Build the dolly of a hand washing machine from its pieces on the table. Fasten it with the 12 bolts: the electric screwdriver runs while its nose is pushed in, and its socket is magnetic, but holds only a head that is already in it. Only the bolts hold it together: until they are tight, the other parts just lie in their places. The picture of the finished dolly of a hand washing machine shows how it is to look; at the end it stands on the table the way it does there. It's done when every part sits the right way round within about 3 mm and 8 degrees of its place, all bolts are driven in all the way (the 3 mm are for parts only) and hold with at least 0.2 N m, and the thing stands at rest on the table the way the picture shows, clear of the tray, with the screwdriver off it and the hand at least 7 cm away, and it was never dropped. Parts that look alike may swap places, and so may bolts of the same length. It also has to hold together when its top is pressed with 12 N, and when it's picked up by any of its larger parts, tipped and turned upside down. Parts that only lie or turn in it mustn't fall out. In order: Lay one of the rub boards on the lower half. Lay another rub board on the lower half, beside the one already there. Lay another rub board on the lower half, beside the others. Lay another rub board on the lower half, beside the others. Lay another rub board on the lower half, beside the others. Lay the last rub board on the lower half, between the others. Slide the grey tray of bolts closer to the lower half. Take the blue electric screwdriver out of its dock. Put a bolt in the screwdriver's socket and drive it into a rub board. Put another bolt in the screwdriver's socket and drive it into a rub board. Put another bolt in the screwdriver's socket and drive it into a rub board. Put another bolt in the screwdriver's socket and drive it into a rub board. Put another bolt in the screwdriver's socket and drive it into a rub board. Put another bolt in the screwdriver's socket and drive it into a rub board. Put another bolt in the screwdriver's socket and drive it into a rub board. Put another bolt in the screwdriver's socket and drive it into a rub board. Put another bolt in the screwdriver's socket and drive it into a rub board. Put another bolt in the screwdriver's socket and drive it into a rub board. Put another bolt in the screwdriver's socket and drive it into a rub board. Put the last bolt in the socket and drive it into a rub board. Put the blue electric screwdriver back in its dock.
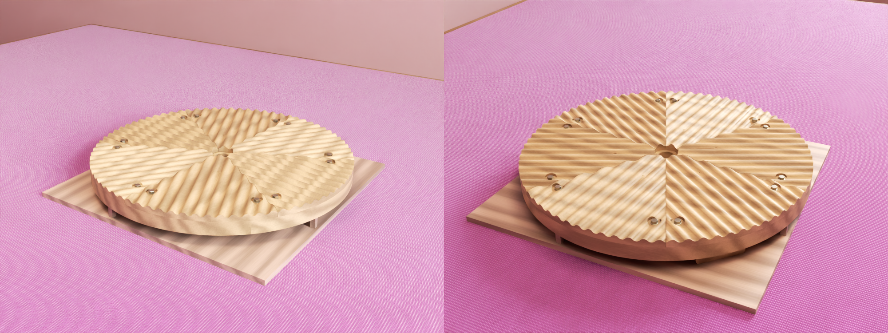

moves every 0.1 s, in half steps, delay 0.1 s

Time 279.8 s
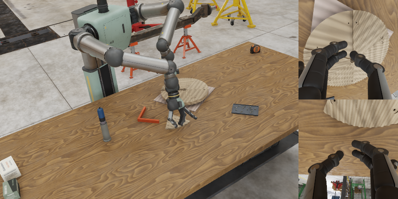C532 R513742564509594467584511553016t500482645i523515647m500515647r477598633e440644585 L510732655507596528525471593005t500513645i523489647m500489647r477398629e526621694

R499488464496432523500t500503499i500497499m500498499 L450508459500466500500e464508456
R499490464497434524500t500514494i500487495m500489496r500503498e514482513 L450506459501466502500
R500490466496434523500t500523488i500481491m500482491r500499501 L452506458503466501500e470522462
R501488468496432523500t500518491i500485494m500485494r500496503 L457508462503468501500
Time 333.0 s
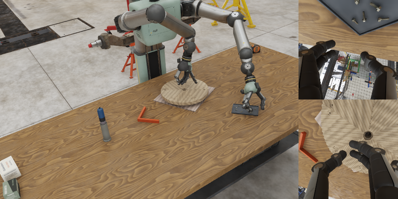C532 R525729653472595487585531542006t500487645i523511647m500511646r477601631e495611637 L623743585507572431593519530055t500537645i523464647m500464647r477399631e616653701

L494524501
L496516502
L496514502
L496514502
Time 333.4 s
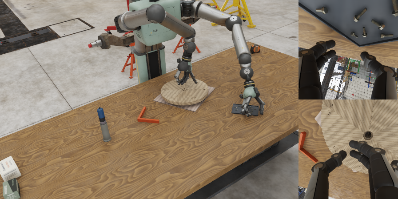C532 R525728653472595487585531542006t500487645i523511647m500511646r477601631e495611637 L622749584508572431593519530055t500537645i523464647m500464647r477399631e614658700

L496508502
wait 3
Lt500501499
hold
hold
L497500506t500501500
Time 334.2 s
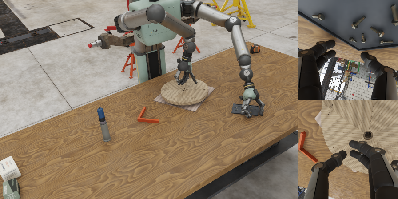C532 R525729653472595487585531542006t500487645i523511647m500511646r477601631e495611638 L622751584508572431593519530055t500537645i523464646m500464647r477399631e614659699

L496500509
L498500513
L497500515
L497500520
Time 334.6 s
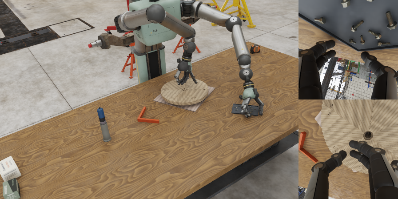C532 R524729653472595487585531542006t500487645i523511647m500511646r477601631e495611638 L622751586508572431593519530055t500538644i523464647m500464647r477399631e615659700

L496500523t500500501
L497500524
L497500524e509490509
L497500527503500501500
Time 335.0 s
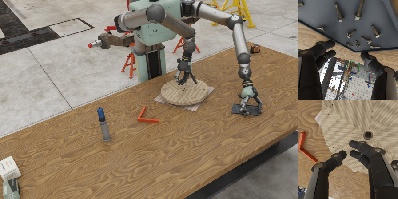C532 R525729653472595487585531542006t500487645i523511647m500511646r477601631e495611638 L621751590508572431593519530055t500537645i523463647m500464647r477399631e617658704

L497500531505500502500i500501500
L496502539507500501500i500503500
L498506542i500504500
L500508546507502501500i500502499r500498498
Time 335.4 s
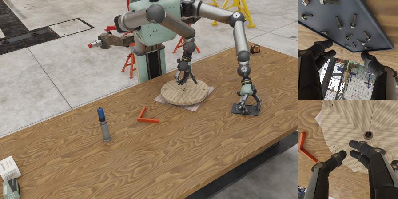C532 R524728653472595487585531542006t500487645i523511647m500511646r477601631e495611637 L621750595508573432593519531055t500537645i523457648m500464647r477399631e620655707

L500508550509502500500t500496499i500506499m500503500r500499499
L498508556509502500500t500490498i500512498m500508499r500501501
L498508558t500482496i500521498m500513498r500503503
L497508557508502502500t500475493i500528496m500516496r500505504
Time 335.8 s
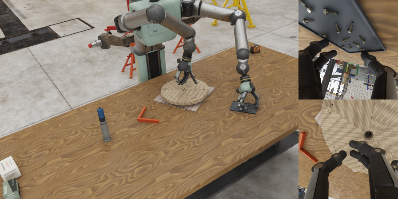C532 R524729652472595487585531542006t500487645i523511647m500511646r477601631e495611637 L621750602508575434593518532050t500537645i523451647m500469646r477401632e624653712

L495506557510502501500t500479495i500526497m500510498r500507505
L493506558510502501500t500487497i500521498m500502500r500506505
L494506560510502501500t500495499i500515499m500494502r500507505
L495506562510504501500t500500499i500511499m500491502r500507504e512486526
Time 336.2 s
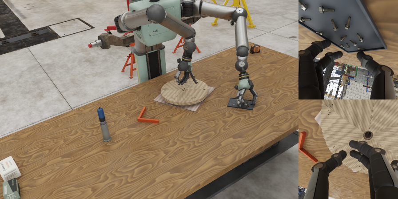C532 R525729653472595487585531542006t500487645i523511647m500511646r477601631e495611638 L621751611508577437593518533031t500528644i523455647m500480644r477408638e627651718

L497506561511504499500t500503500i500509499m500491501r500505503
L499506560511502499500t500504500i500508499m500493501
L500506562509502500500t500503501i500508499m500495501r500502501
L500504562509504500500t500503501m500496501r500499499
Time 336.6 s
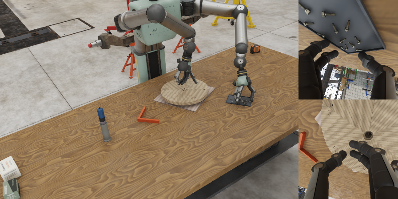C532 R524729653472595487585531542006t500487645i523511647m500511646r477601631e495610637 L620751621507580440593517534045t500532644i523451647m500470646r477414641e630649724

L499506564511504499500t500501500m500498500r500497498
L499506564512502500500t500496499i500515499m500501499r500497498
L499506564510502501500t500491498i500519499m500505499r500501501
L497506565510502501500t500484496i500524498m500509498r500504502
